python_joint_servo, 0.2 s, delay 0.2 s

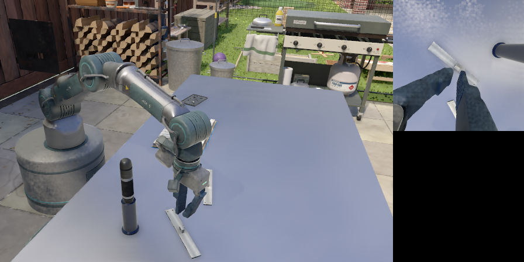R joints 29 54 49 0 81 -96, 646 -349 84, -7 4 -100, -91 40 8, 13. Torso joints 6. Base. Camera 846 -1002 668, -22 86 -45, 96 27 4
arm.servo_j([0.514, 0.939, 0.858, -0.006, 1.420, -1.669])
arm.gripper.move(0.013)
torso.move(0.006)
base.move(0.000, 0.000, 0.000)

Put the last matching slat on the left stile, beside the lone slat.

arm.servo_j([0.498, 1.016, 0.720, -0.062, 1.558, -1.953])
